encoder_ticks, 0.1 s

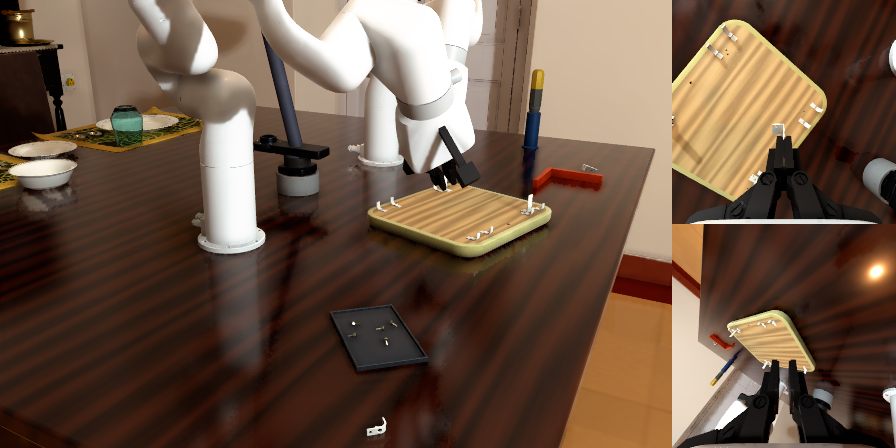R joints 71 -33 -80 134 4 57 35, 460 -312 188, 0 59 -81, -68 -60 -43, 10. L joints 116 -19 -68 142 -7 30 -15, 334 -30 167, -1 -36 -93, -92 -37 15, 0. Camera 766 -1201 454, -45 82 -35, 88 48 0
2860,1672,1137,3574,2094,2692,2444,10,3370,1828,1276,3661,1972,2394,1883,0

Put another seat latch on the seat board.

2876,1666,1081,3530,2015,2720,2323,10,3492,1902,1216,3607,1970,2468,1783,0
